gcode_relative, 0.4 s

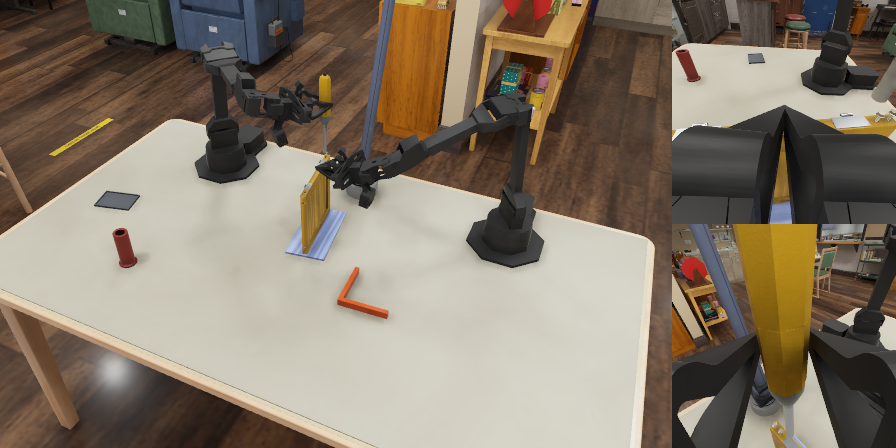R 176 -40 1136, -77 60 -21, 61 79 1, 32. L 249 -23 981, -2 -95 -30, -100 2 -1, 0. Camera 1441 582 1843, -71 -33 -62, -43 90 0

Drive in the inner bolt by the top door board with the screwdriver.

T1 G91 G1 X-15.3 Y-4.0 Z-11.0 A0.5 B0.1 C4.2 S27.9
T2 G91 G1 X-0.6 Y-0.8 Z-7.7 A-0.1 B0.2 C-0.2 S0.0
